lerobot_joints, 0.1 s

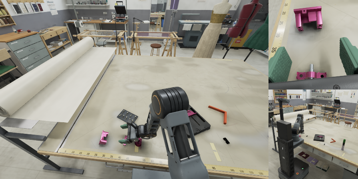R joints -20 43 129 105 65 2, 362 282 834, -2 92 -38, 99 6 10, 84. Torso joints 465. Base. Camera 24 174 1502, 76 7 -64, 9 -100 0
{"j1.pos": -19.6, "j2.pos": 43.0, "j3.pos": 128.6, "j4.pos": 105.1, "j5.pos": 65.2, "j6.pos": 2.2, "grip.pos": 89, "t1.pos": 464.9, "forward.pos": 0.0, "left.pos": 0.0, "turn_left.pos": 0.0}

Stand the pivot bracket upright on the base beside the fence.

{"j1.pos": -25.2, "j2.pos": 45.6, "j3.pos": 126.7, "j4.pos": 109.7, "j5.pos": 65.9, "j6.pos": 7.8, "grip.pos": 89, "t1.pos": 464.9, "forward.pos": 0.0, "left.pos": 0.0, "turn_left.pos": 0.0}
